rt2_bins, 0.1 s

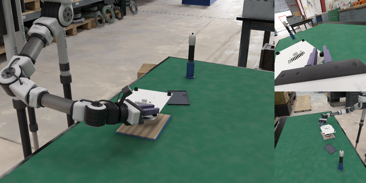R 745 -138 124, 49 85 -18, 87 -50 0, 20. Base. Camera 1208 -1126 670, -43 81 -40, 88 47 -1

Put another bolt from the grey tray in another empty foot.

0 128 128 133 128 128 128 208 128 128 128
